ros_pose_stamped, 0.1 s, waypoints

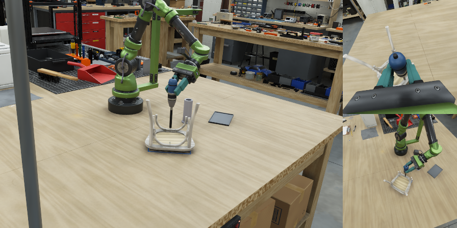R 356 -64 199, 4 -80 -60, -100 -5 0, 35. Camera 1208 -1032 596, -62 70 -36, 73 68 6
pose: {position: {x: 0.3565, y: -0.0644, z: 0.1991}, orientation: {x: 0.648, y: -0.616, z: 0.324, w: 0.309}}
gripper: {position: 0.0351}

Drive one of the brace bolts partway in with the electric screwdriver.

pose: {position: {x: 0.3574, y: -0.0647, z: 0.2203}, orientation: {x: 0.648, y: -0.615, z: 0.324, w: 0.312}}
gripper: {position: 0.0252}
